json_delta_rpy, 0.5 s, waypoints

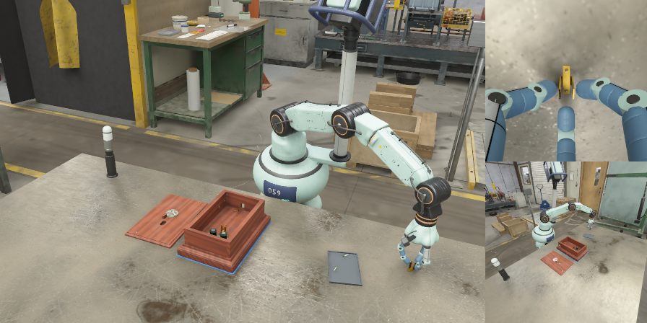R 367 553 27, 0 -1 -100, -86 -51 0, 24, tips 0 -20 147, 17 10 147, -17 10 147. Base. Camera 1561 465 907, -82 -34 -45, -39 92 2

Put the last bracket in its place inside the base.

{"arm": {"position": {"x": 0.1, "y": 0.0, "z": 0.1}, "grip": 0.00, "thumb": {"thumb_x": 0.0, "thumb_y": 11.2, "thumb_z": -4.3}, "index": {"index_x": -12.8, "index_y": -7.1, "index_z": -5.2}, "middle": {"middle_x": 12.9, "middle_y": -7.1, "middle_z": -5.2}}, "base": {"forward": 0.0, "left": -0.2, "turn_left": 0.0}}
